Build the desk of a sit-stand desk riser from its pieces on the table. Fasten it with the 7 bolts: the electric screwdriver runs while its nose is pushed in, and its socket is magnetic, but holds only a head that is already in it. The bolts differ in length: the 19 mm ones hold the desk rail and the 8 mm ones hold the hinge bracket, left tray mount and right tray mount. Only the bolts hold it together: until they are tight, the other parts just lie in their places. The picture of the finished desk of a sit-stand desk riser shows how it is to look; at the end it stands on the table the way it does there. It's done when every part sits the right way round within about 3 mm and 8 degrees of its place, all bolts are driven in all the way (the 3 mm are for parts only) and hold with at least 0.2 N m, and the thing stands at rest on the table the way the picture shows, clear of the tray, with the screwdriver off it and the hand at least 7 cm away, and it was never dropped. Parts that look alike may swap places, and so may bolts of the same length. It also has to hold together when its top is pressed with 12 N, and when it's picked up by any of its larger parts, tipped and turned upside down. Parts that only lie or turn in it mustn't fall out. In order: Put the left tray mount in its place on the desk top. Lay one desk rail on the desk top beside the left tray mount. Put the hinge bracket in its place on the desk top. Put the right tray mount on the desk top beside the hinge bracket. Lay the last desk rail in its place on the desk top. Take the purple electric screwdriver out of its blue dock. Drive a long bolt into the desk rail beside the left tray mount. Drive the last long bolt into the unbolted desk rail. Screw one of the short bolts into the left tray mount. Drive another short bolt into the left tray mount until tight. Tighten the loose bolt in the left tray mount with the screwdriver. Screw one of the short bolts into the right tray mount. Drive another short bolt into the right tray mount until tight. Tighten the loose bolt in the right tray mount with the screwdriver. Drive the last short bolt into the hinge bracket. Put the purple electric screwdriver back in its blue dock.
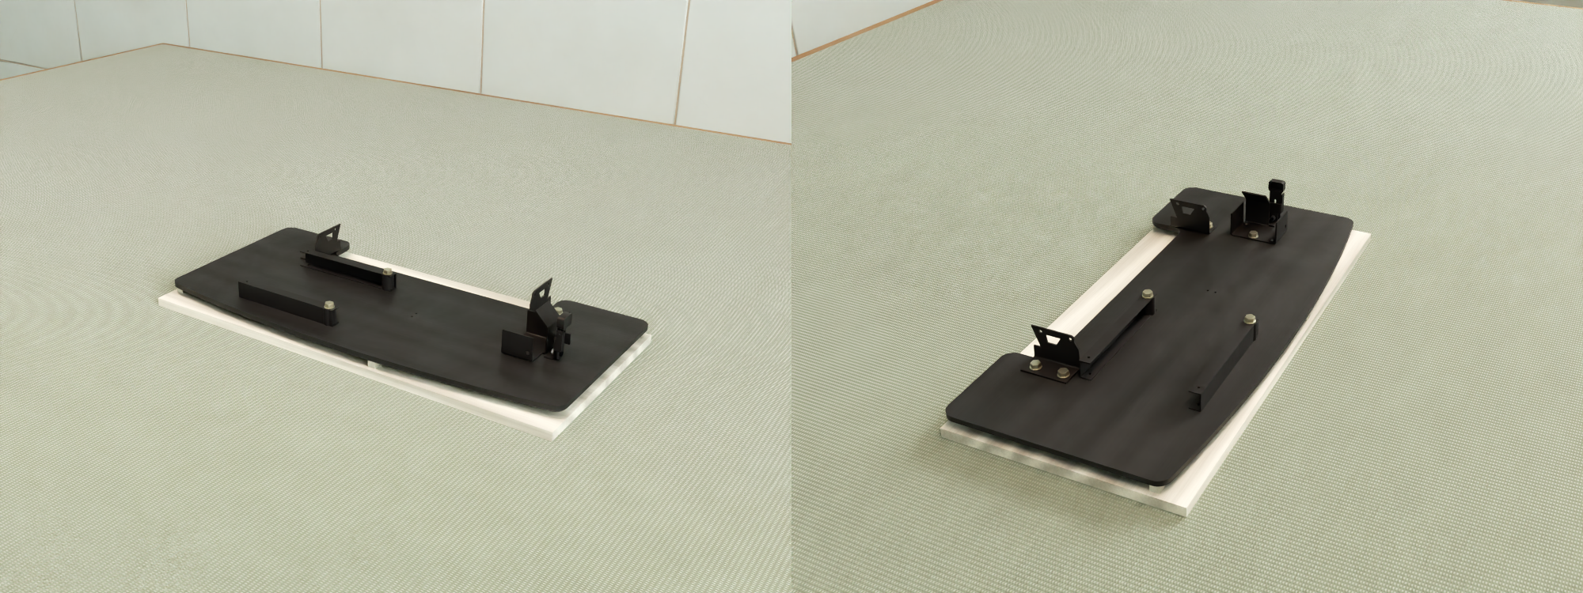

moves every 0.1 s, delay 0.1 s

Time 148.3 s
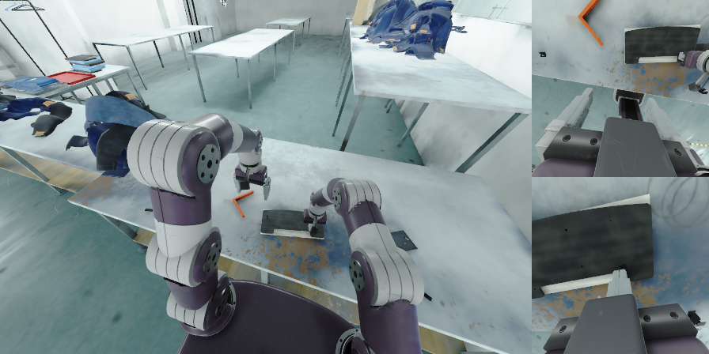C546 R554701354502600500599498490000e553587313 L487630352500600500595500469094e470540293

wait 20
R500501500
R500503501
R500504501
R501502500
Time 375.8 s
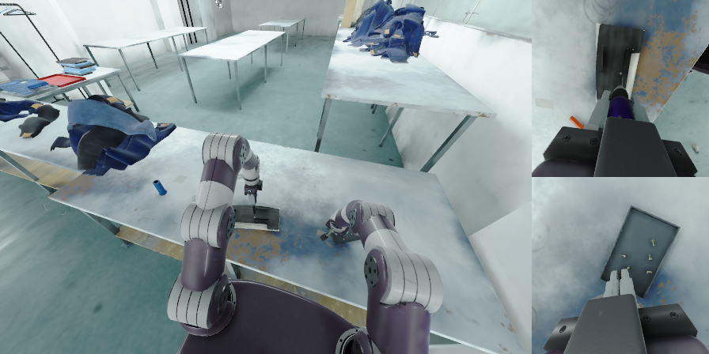C546 R590718359526594523566500425006e567605309 L484675379500600500485500401037e475567331

R501499491499517501500
R501498491500518500500
R500499492500518500500
R500499493500518500500
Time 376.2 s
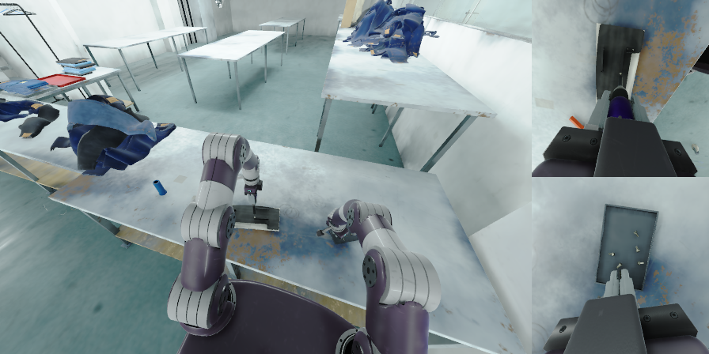C546 R591718356531594515544500410006e566606309 L484675379500600500485500401037e474567331

R501499492500517499500
R501499492500517499500
R501500492500517498500
R501501493500516498500
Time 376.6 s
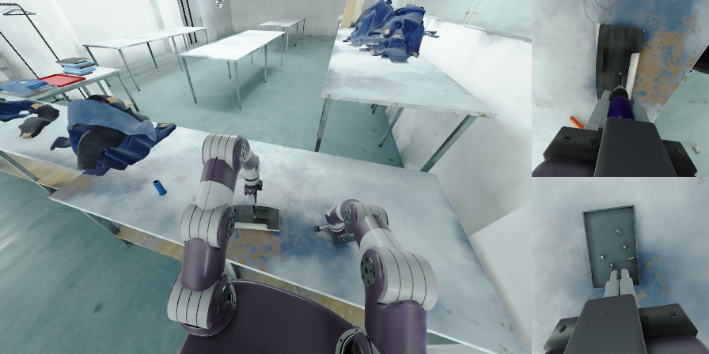C546 R591718353535593507520499402006e564607309 L484675379501600500485500401037e474567331

R500502494501513498500
R500503495501509499500
R501505497500505500500
R501505498500503500514
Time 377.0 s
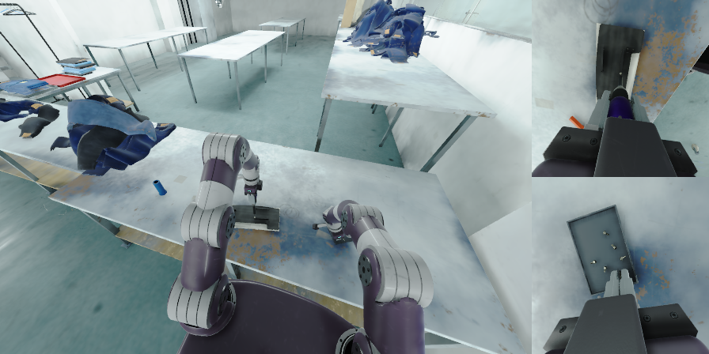C546 R591720351537593502506500400006e563610310 L484675379501600500485500401037e475567331

R500502499500501500505
R500500499
hold
R500497499
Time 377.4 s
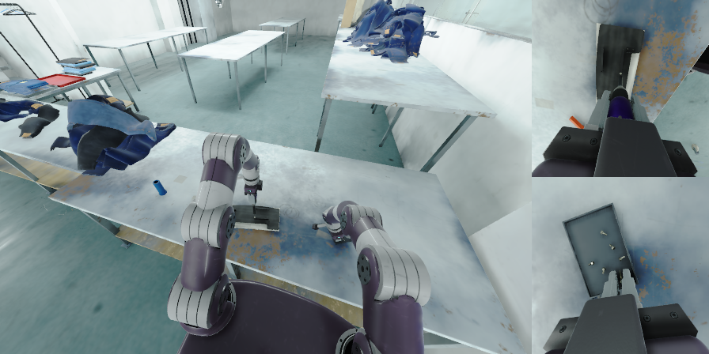C546 R591721351537593501505499400011e563611310 L484675379501600500485500401037e475567331

R500493499501500502500
R501493499500500505500
R502496499499500510500
R503499499499500513500
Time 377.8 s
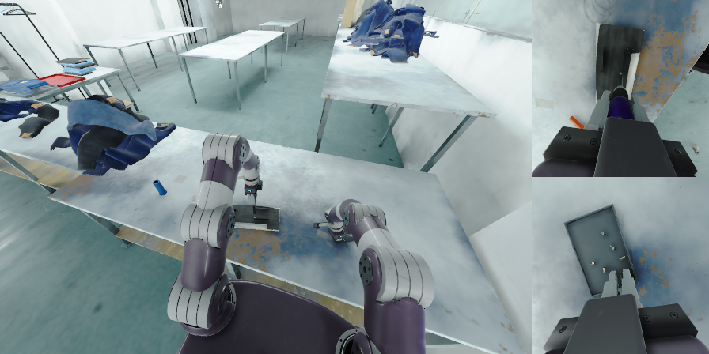C546 R592719351530595501505500400011e566608310 L484675379501600500485500401037e475567332

R504500499499500515500
R503500498500501516500
R502500499500501515500
R502500499500500512500
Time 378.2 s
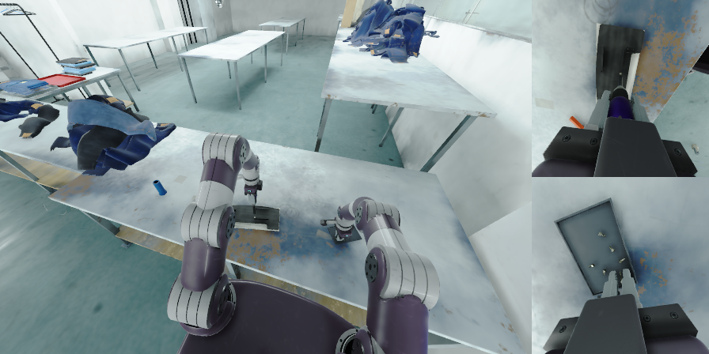C546 R593719351509600500504500400011e575607310 L484675379501600500485500401037e474567331

R501500500500500509500
R500500499500500506500
hold
hold
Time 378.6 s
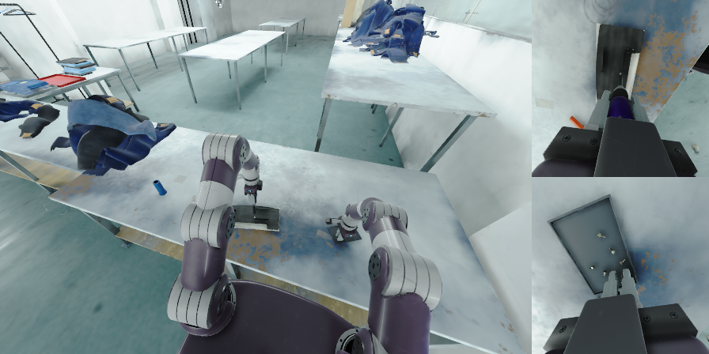C546 R593720351500600500504500400011e578608310 L484675379500600500485500401037e474567331

hold
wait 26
R500501499
R500504498
R500506498
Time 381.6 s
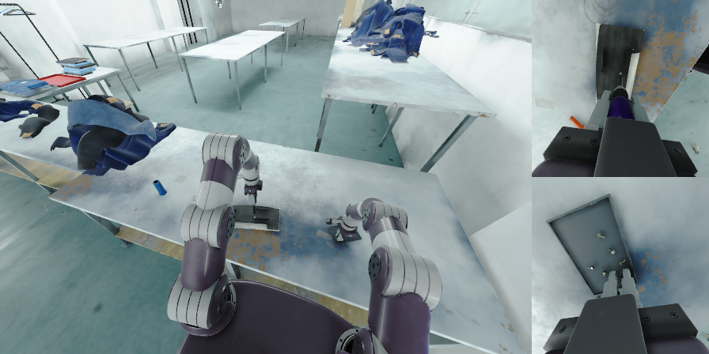C546 R593721351500600500504500400011e578609310 L484675379500600500485500401037e474567331

R499505499
R499502500
R500500499
hold
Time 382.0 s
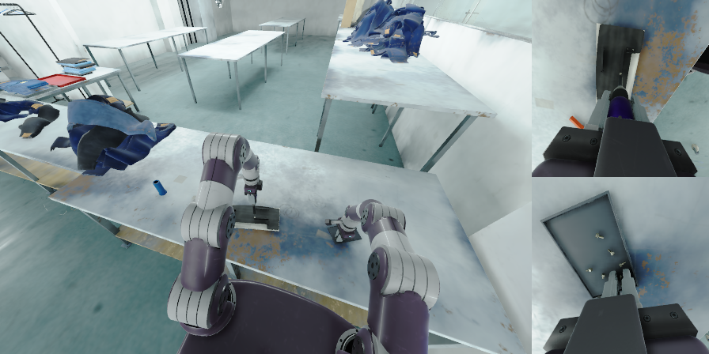C546 R593722351500600500504500400011e578610310 L484675379500600500485500401037e474567331

R500499499500500500489
hold
hold
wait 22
R499497499 L501498497500498499500
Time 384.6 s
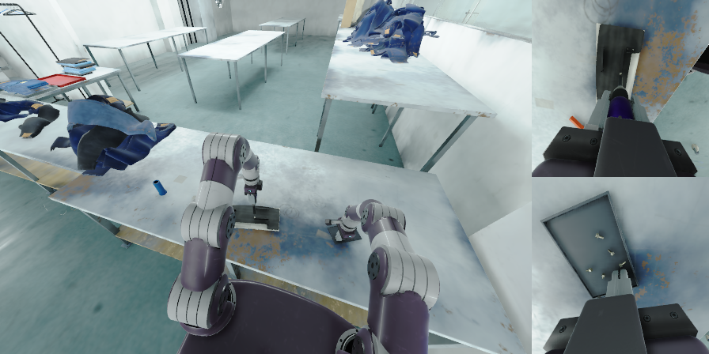C546 R593722351500600500504500400002e578610310 L484675379500600500485500401037e474567331

R498489498 L503498492499492496500
R493484497500500502500 L505498485498484492500
R482484496501501506500 L508497477496476488500
R469488494502502511500 L510497471494469485500
